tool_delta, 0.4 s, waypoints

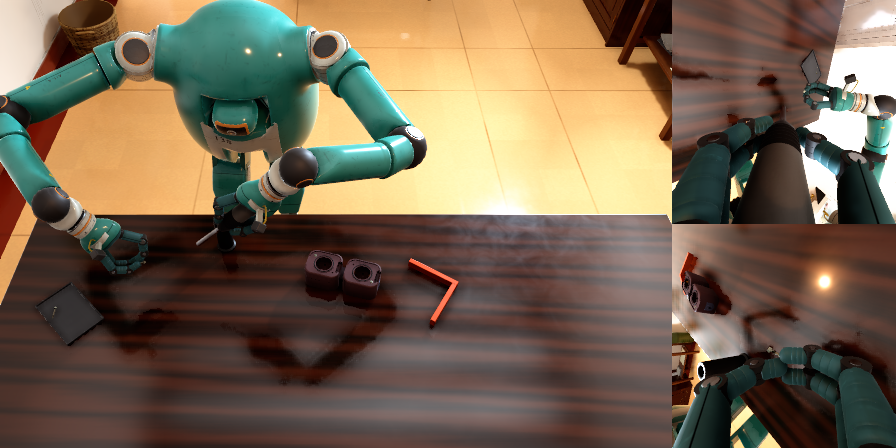R -438 1063 757, 60 80 -5, -74 52 -43, 0, tips 0 -5 128, 12 4 130, -12 4 130. L -217 907 750, -66 75 6, -75 -66 -4, 24, tips 0 20 145, 12 -20 147, -12 -22 147. Base. Camera 1935, 1 77 64, 100 -1 0

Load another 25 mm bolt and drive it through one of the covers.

R508468521513511478501t500501499i500498499m500499499 L509528517496500502485t500482492i500515495m500515495
